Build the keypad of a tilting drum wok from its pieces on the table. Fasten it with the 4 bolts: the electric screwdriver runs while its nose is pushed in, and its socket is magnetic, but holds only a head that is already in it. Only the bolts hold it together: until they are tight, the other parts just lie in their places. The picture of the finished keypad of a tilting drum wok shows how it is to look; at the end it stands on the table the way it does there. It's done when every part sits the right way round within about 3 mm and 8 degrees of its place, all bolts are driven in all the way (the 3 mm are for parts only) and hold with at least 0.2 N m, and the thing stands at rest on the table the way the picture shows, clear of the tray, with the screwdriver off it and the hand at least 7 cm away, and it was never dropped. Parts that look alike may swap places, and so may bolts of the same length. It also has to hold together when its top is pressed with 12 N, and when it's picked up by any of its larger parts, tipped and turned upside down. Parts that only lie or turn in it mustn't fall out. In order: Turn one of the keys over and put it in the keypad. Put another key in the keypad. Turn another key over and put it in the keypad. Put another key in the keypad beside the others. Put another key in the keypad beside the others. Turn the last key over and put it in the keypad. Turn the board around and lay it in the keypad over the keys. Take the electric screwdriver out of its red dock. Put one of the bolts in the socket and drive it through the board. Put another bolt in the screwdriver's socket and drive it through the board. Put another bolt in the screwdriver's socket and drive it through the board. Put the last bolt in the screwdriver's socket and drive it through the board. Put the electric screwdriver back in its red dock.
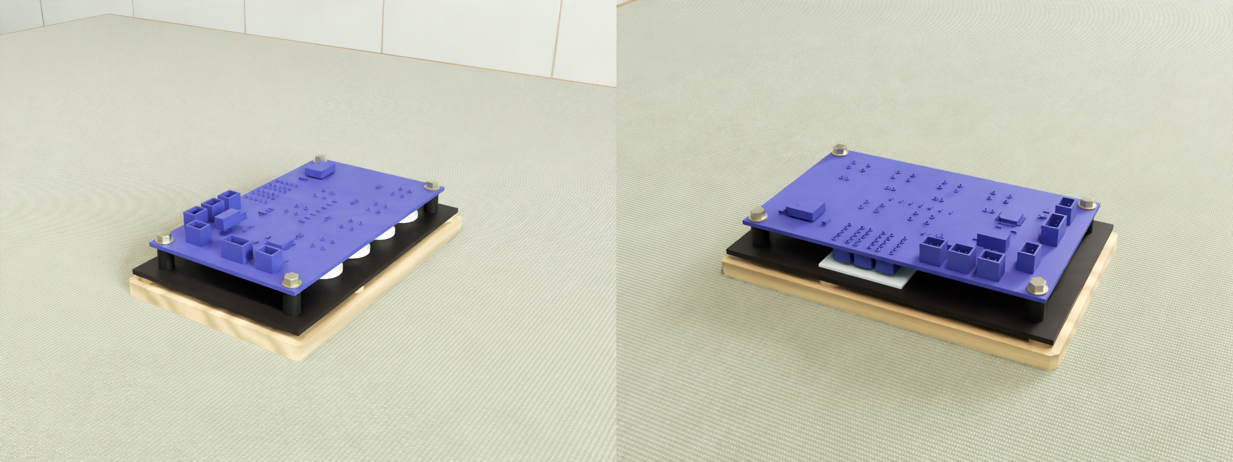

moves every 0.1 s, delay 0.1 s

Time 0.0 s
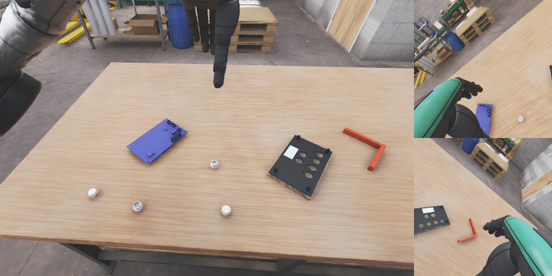C546 R616540300500600500506500600096t515488623i521606624m504606625r487607622l472604602e620560229 L501538329500600500494500400096t515512623i521394624m504394625r487393622l472396602e426534302 E504538

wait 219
E488501
E463503
E429507
E398510
E380511
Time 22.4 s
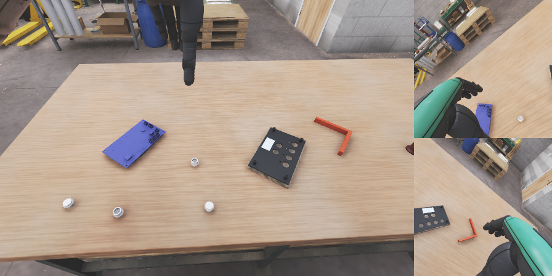C547 R611538313500600500494500600096t515488623i521606624m504606625r487607622l472604602e623558242 L493537328500600500505500400096t515512623i521394624m504394625r487393622l472396602e422532292 E494539

E381511
E400509
E434506
hold
hold
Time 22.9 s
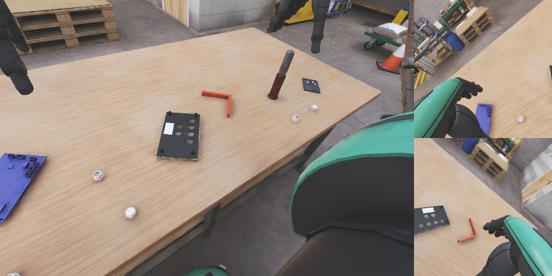C548 R550537360500600500443500582096t515488623i521606624m504606625r487607622l472604602e597557306 L441535311500600500557500418096t515512623i521394624m504394625r487393622l472396602e400531242 E464542

hold
hold
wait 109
Li499500500m500505500r500501500
Li497500500m500529496r500518501l500505503
Li496500500m501554477r501548490l503533506
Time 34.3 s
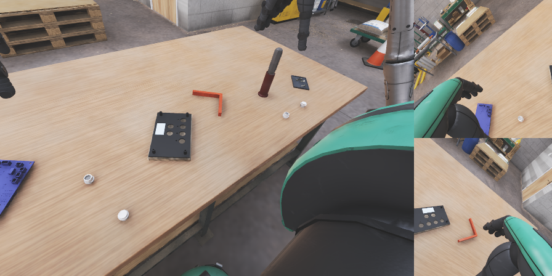C548 R544537362500600500439500579096t515488623i521606624m504606625r487607622l472604602e593557310 L438535308500600500561500421096t515512623i521394624m504397625r487394622l472396602e399530237 E462542

Li495500500m502553460r502563461l507560489
Lm502532455r502545449l507558460
Lr501518456l502531454
Lm500501489l501506469
Lm500501496r501500493l501499491
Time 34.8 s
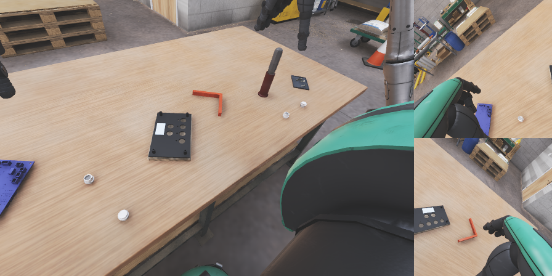C548 R544537362500600500439500579096t515488623i521606624m504606625r487607622l472604602e593557310 L438535308500600500561500421072t515512623i515395624m506456576r489459570l478462566e399530237 E462542

Ll501500498
Ll501500498
hold
hold
Ll500500499
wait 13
Lt500498501i500502501
Lt500499500i500501500
L501501499i500504501e498496497
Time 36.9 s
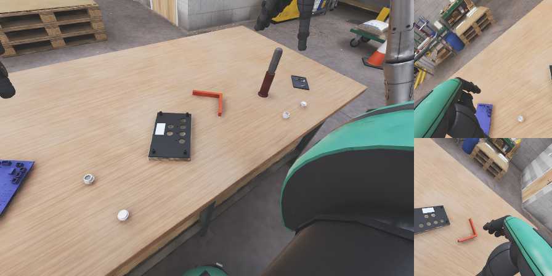C548 R544537362500600500439500579096t515488623i521606624m504606625r487607622l472604602e593557310 L438535308500600500561500421071t515512623i515395624m506457574r491460566l479461560e399530237 E462542

L502503498t500497501i500501500
L503506497t500490503i500505502m500500499r500500499l500500499e496496494
L504511496500501500500t500481504i500512502m500500497r500500497l500500498e495496492
L504513496t501470503i501525503l501500497e494495491
L504516497500501500500t501474501i501524502m500500497r499500497e494494491
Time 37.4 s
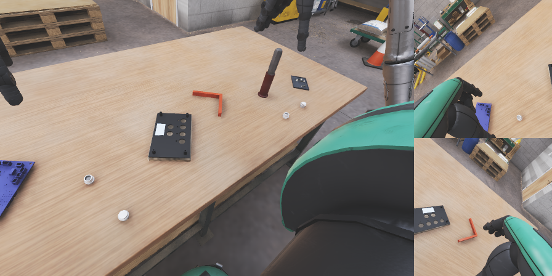C548 R544537362500600500439500579096t515488623i521606624m504606625r487607622l472604602e593557310 L439538307500600500560500420056t515502626i515405627m506457573r491460565l479461559e398529235 E462542

L505516497500501500500t501474498i501525499m500500497r499500497l501499497e494493491
L505515497500501500500t500490498i500509499m500500497r500500497e495492491
L506516496500502500500t499505498i499493498m500500502r500500502l500500502e496493492
L507520495t499499499i499502498m500500502r500501503l500500502
L509526494500502499500t499499499i499502498e497507495
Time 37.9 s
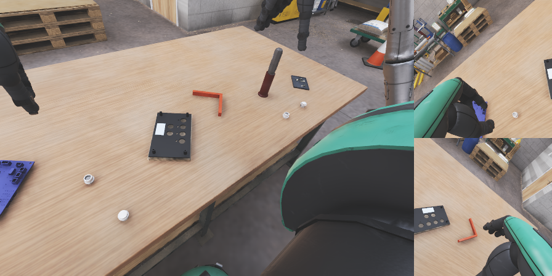C548 R544537362500600500439500579096t515488623i521606624m504606625r487607622l472604602e593557310 L441546305500600500559500419014t516473626i516432628m506457569r490460562l479461556e395525231 E462542

L510534493500503499500t499498499i499504498m500500502r500500502l500500502
L512542492500503500500t500506499i500494499
L515549491500503500500t500508500i500493500m500500502
L517549491500503500500t500506500m500500502
L518550490500503500500e501521501
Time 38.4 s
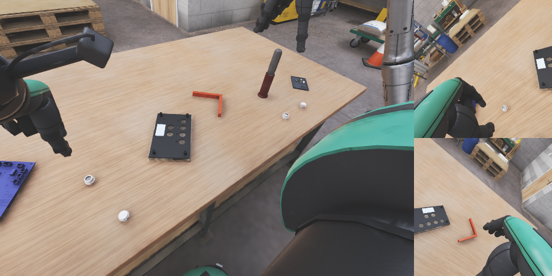C548 R543537362500600500439500579096t515488623i521606624m504606625r487607622l472604602e593557310 L447566302500600500555500416020t515478624i515428625m506457573r490460566l479461559e394534229 E462542

L519550490500504500500
L519551489500504500500
L518550488500504500500e504523502
L516550489500503500500
L513548491500503500500
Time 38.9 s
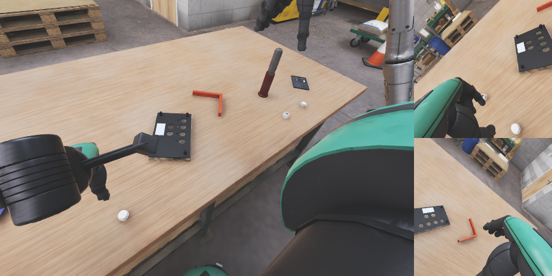C548 R544537362500600500439500579096t515488623i521606624m504606625r487607622l472604602e593557310 L457592296500600500549500413023t515480624i515426626m506457574r490460566l479461559e395545230 E462542

L510540494e505518499
L506530495
L503519497
L501510499500501499500
L500503501
